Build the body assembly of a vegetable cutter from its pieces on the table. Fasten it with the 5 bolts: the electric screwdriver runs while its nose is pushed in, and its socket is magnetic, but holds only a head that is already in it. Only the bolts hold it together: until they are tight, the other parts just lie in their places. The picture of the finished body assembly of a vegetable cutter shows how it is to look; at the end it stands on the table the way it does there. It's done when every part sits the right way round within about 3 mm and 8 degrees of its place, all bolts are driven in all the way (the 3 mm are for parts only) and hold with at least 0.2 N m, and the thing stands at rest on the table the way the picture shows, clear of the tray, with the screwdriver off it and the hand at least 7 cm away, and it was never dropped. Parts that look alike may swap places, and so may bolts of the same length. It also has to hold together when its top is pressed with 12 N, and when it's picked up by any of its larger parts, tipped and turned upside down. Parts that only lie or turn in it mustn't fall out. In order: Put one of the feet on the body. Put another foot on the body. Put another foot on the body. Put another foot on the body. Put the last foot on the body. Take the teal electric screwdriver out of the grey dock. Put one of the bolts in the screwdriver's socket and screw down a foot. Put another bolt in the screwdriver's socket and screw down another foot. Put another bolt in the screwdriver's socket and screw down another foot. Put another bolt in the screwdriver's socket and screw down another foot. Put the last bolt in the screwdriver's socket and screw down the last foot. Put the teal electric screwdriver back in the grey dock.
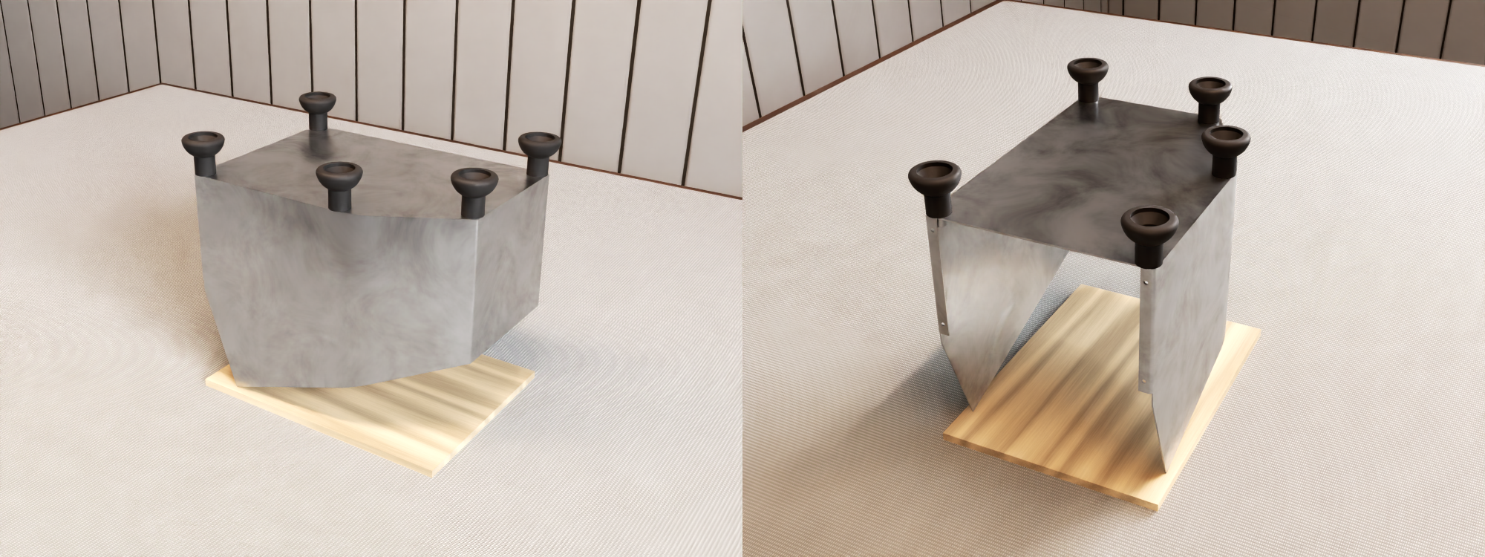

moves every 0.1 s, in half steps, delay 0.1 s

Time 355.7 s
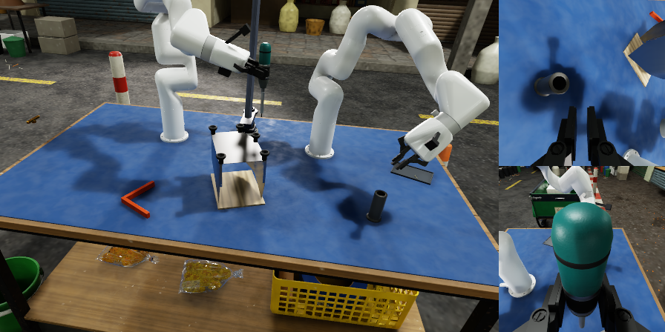C532 R509573503594532485484500401034e415537607 L618630466433573485430445545011e611542560

R450524550 L580524536529470482500
R454526547 L575524542526470480500
R455530543 L574526550526468480500
R461538535 L564524551524468480500
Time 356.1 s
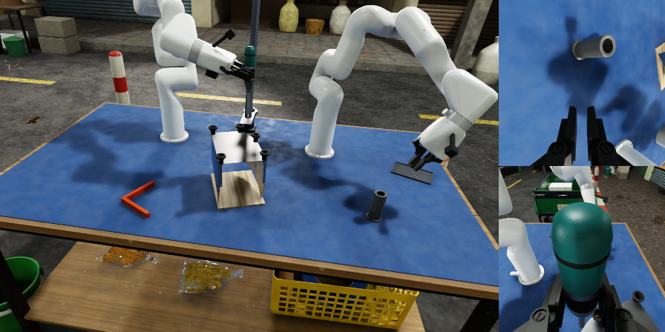C532 R499578513593532485484500401034e410542620 L636635475448584488415449515011e609541560

R470542526 L566528561524466480500
R487540513 L557528562522468480500
R496532506 L555532568520466479500
R498526502 L551532566518464477500
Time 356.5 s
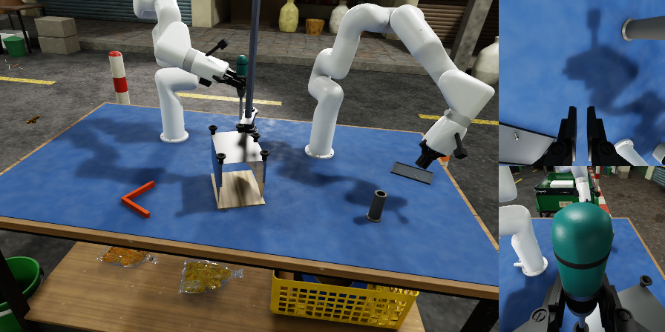C532 R493587518594532485484500401034e407545626 L650641488463593492409462484011e603539560

R500518500 L547532570516464479500
R500512498 L543532569514464479500
R500510500 L541536569514462477500
R500508500 L535540567512462477500
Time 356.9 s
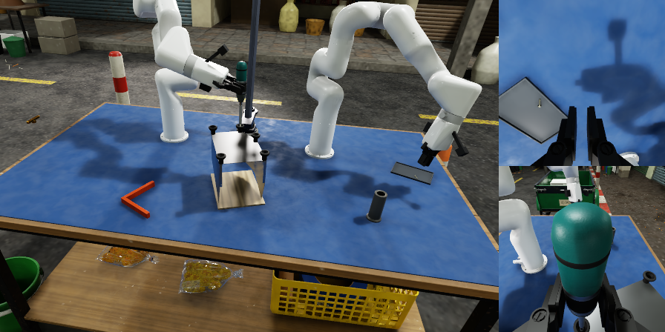C532 R493591518593532485484500401034e407544625 L660648503480598495413480455011e596537559

R500504500 L531546565510464477500
R500504500 L524552556508468479500
L515554543505474482500
R500502500 L508546527503484488500
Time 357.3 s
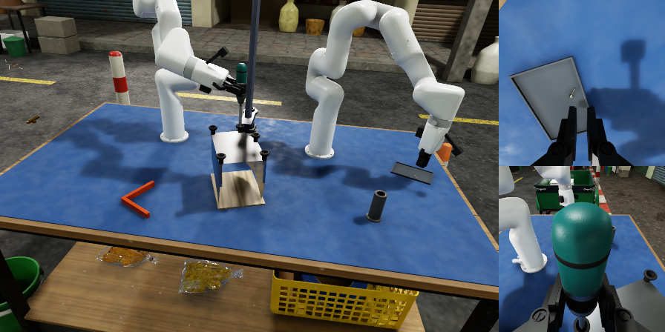C532 R493592518593532485484500401034e407544625 L667658516496600499426496433011e594537559

R500500500 L503536512500492494500e522504506
L500524504
L498518502
L498512500
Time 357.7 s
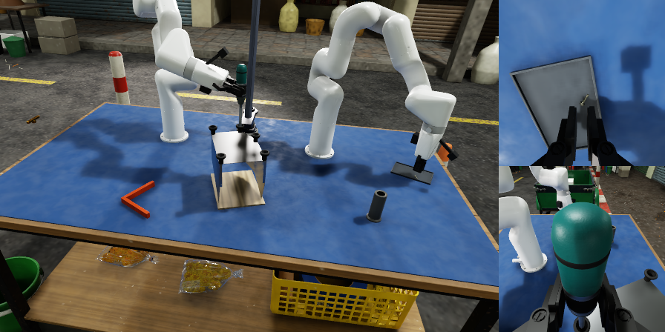C532 R493593518593532485484500401034e407544625 L667665520500600499430499429011e599537561

L498508500
L500504500
L498504498
L500502498
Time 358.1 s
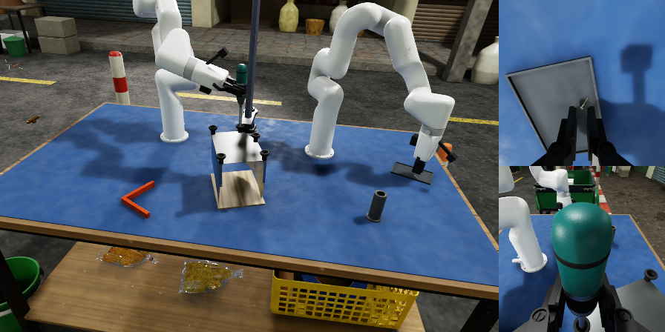C532 R493593518593532485484500401034e407544625 L667667519500600499429500429011e600538562

hold
hold
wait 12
R498500500 L500504500
R498502500 L498510502
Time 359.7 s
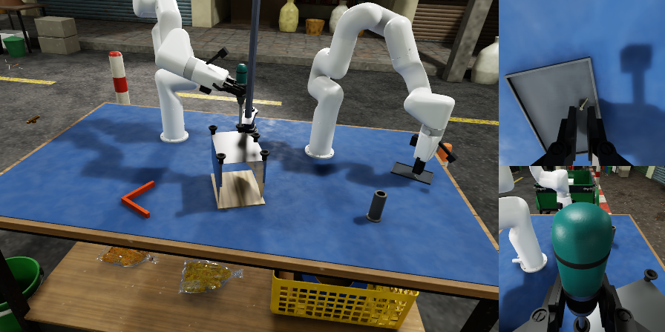C532 R493593518593532485484500401034e407544625 L667667519500600499429500429011e601538562

R498504500 L498512502
L500510500
L502508500
R498500502 L500508500
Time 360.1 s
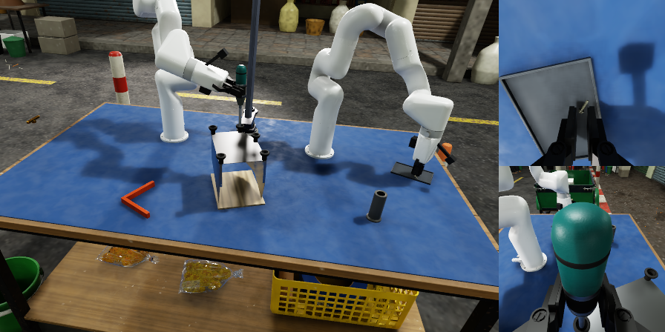C532 R493594518593532485484500401034e408544624 L667669519500600499429500429011e603539562

L500506500
R498498498 L500504500
L500504500
R502498498
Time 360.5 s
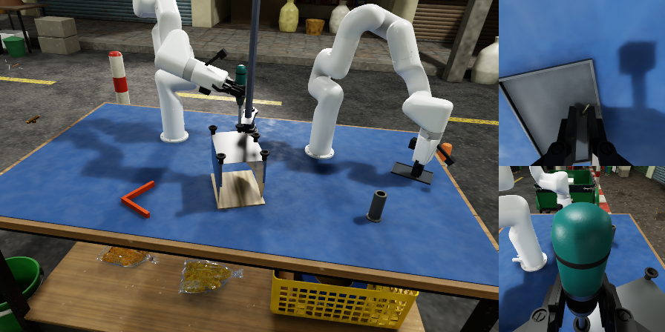C532 R493594518593532485484500401034e407544625 L667671520500600499429500429011e605539563

L504502504
R502500502 L507502509
R498498504 L511500511
R496500504 L511500509
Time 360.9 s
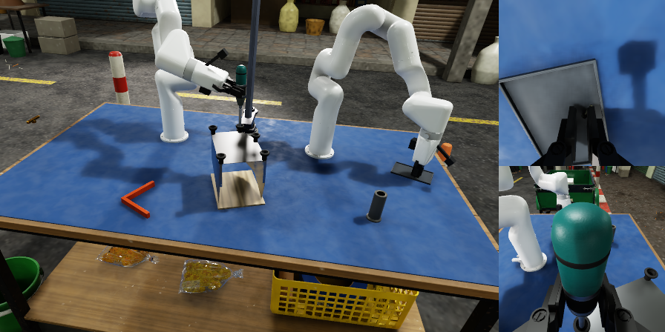C532 R493594518593532485484500401034e408544624 L668671520500600499429500429011e605539563

R496500498 L511500511
R496500494 L509500509
R500498494 L510498507
R506498496 L506498504
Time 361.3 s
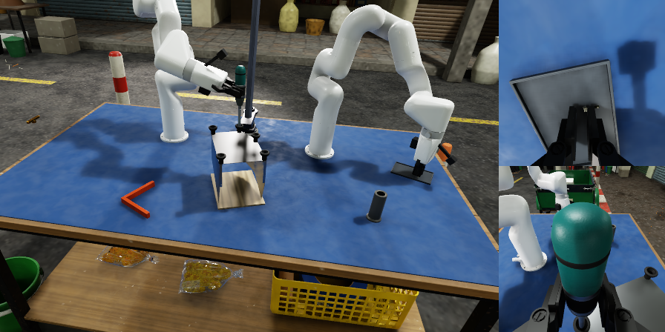C532 R492594518593532485484500401034e408544624 L670671522500600499429500429011e606540564

R508500503 L504500504
R504500506 L502500504
L500488504
R496498500 L496474504
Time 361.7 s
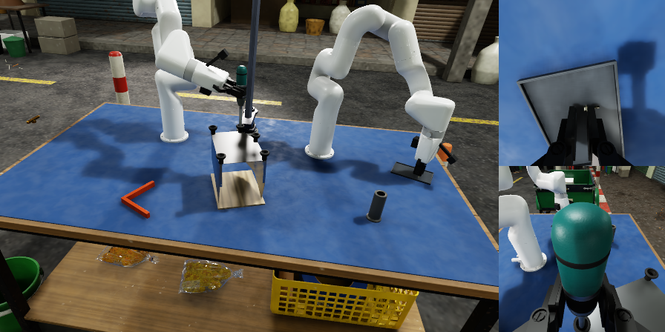C532 R493594518593532485484500401034e408544624 L671671523500600499429500429011e607540564

L483468515
R496498498 L466470532
L466480532
L474490524
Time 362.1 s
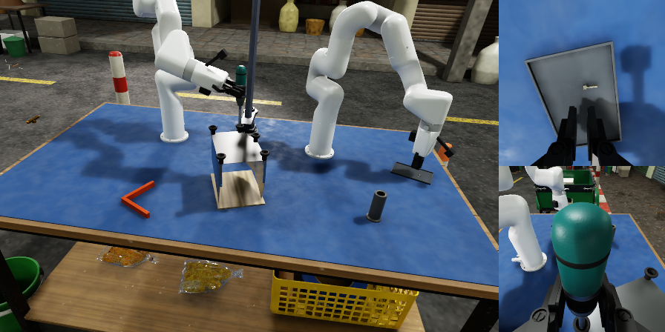C532 R493594518593532485484500401034e408544624 L667665527500600499429500429011e595537561

L483498515
hold
hold
hold
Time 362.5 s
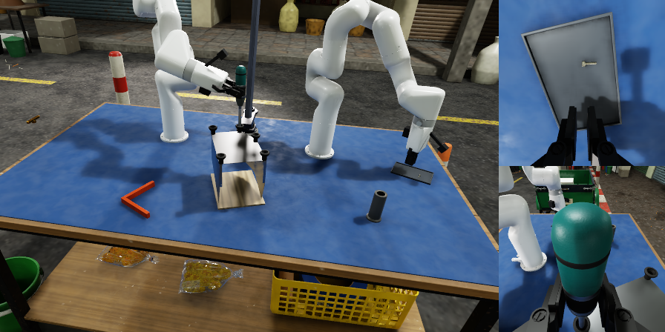C532 R493594518593532485484500401034e408544624 L663664530500600499429500429011e588536558

hold
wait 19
L500498500500498500503
R500500500 L500494500500490500503
R500502502 L502490498498480502503
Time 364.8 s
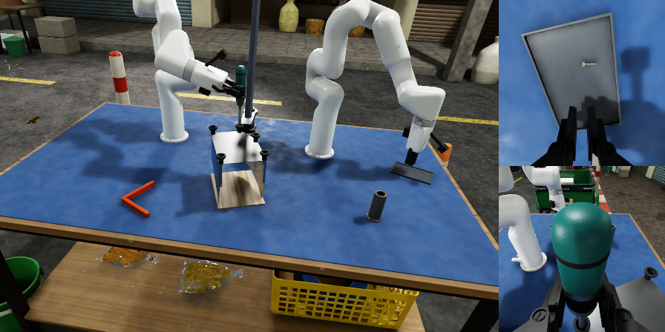C532 R493594518593532485484500401034e408544624 L663663530500600499430500429012e588536558

R500504502 L502492494498472504496
R502504502 L505494492498466504500
L505496490498464504500
R500502502 L505496490498464504500
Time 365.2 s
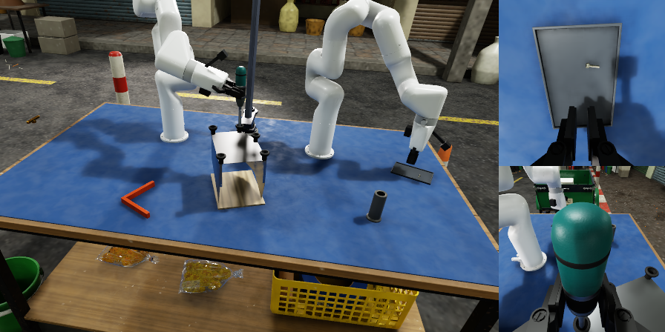C532 R493595518593532485484500401034e408544624 L664662529498600498445497416009e588536557

L505498488498464504500
R498500502 L507498488498464504500
R496500498 L505500488498464506500
R498500496 L505500488498466506500
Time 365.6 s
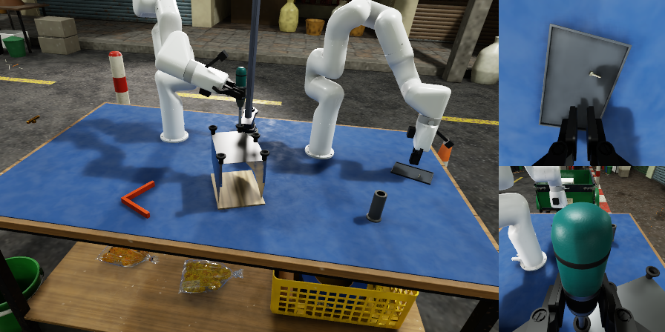C532 R493595519593532485484500401034e407544624 L665661527496600495470494405010e590536558

R500500496 L505502488498464506500
R504500498 L503502488500464506500
R504500502 L503504488500466506500
R504500506 L507504488500466506500
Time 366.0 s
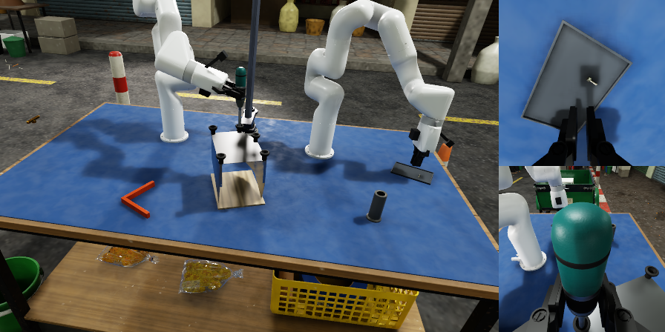C532 R493595518593532485484500401034e408543623 L666662524493600493498493400010e594536560

R500500504 L505506488500464506500
R496500500 L505504488500464506500
R496502498 L505504488500464506500e514504501
L505504490500466506500
